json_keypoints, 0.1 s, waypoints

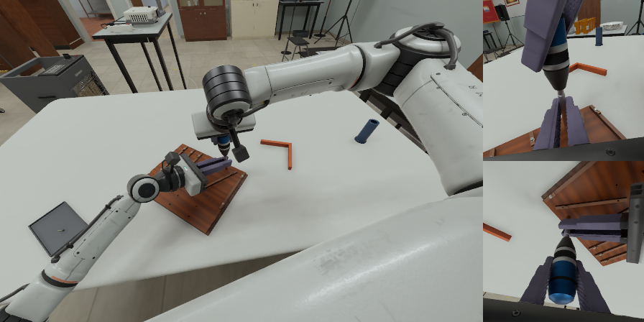R 508 -98 159, 55 -5 -83, 9 100 0, 37. L 497 -99 65, 32 -88 -34, -94 -34 -1, 10. Base. Head -20 50. Camera 143 -26 495, 60 -22 -77, -34 -94 0
{"right": {"points": [442.2, -91.3, 259.3, 505.4, -126.5, 159.3, 510.8, -69.3, 159.1]}, "left": {"points": [457.9, 7.2, 105.5, 482.6, -104.0, 64.8, 511.1, -93.6, 65.0]}, "base": [0.0, 0.0, 0.000], "head": [-0.348, 0.874]}

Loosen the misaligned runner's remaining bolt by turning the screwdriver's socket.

{"right": {"points": [443.3, -83.3, 260.4, 501.9, -122.8, 160.5, 512.8, -76.7, 159.9]}, "left": {"points": [458.7, 7.5, 105.7, 487.0, -101.9, 64.4, 505.9, -95.3, 64.6]}, "base": [0.0, 0.1, 0.000], "head": [-0.345, 0.876]}
